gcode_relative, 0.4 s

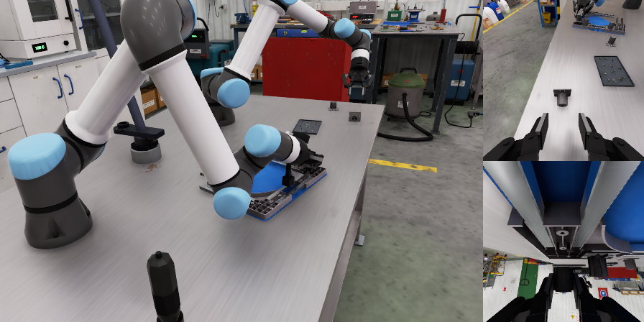R 567 60 822, 25 83 -50, -96 28 0, 27. L 598 680 863, 8 -71 -70, -99 -11 -1, 44. Camera 791 -895 1283, -39 81 -43, 91 41 -4

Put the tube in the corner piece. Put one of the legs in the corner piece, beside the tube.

T1 G91 G1 X0.0 Y0.1 Z0.0 A0.0 B0.0 C0.0 S14.2
T2 G91 G1 X-0.5 Y4.3 Z-15.7 A-0.3 B0.0 C-0.1 S52.8
